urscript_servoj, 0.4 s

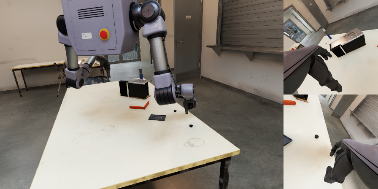R joints -18 12 98 9 -44 2, 373 -339 49, -1 -2 -100, 100 1 -1, 20, tips 16 22 109, 23 71 109, 5 44 74, -11 40 66, -27 37 60. L joints 7 17 123 15 -92 9, 482 331 313, 0 0 -100, -100 0 0, 90, tips 15 6 125, 25 -99 126, 5 -99 125, -15 -99 121, -38 -94 107. Torso joints 590. Base. Camera -777 -469 591, 88 35 -33, 34 -94 -7
servoj([-0.3078, 0.2022, 1.7159, 0.1569, -0.7692, 0.0370]) # right
rq_move(203) # right
set_thumb([0.016, 0.022, 0.109]) # right
set_index([0.023, 0.071, 0.109]) # right
set_middle([0.005, 0.044, 0.074]) # right
set_ring([-0.011, 0.040, 0.066]) # right
set_little([-0.027, 0.037, 0.060]) # right
servoj([0.1278, 0.2995, 2.1470, 0.2568, -1.6068, 0.1617]) # left
rq_move(16) # left
set_thumb([0.015, 0.006, 0.125]) # left
set_index([0.025, -0.099, 0.126]) # left
set_middle([0.005, -0.099, 0.125]) # left
set_ring([-0.015, -0.099, 0.121]) # left
set_little([-0.038, -0.094, 0.107]) # left
set_torso([0.590])
set_base([0.000, 0.000, 0.0000])

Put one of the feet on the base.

servoj([-0.3008, 0.1976, 1.7125, 0.1553, -0.7701, 0.0347]) # right
set_index([0.023, 0.071, 0.110]) # right
servoj([0.1334, 0.3027, 2.1421, 0.2593, -1.6044, 0.1617]) # left
set_thumb([0.015, 0.005, 0.125]) # left
set_little([-0.039, -0.097, 0.106]) # left
set_base([-0.077, -0.044, -0.0507])
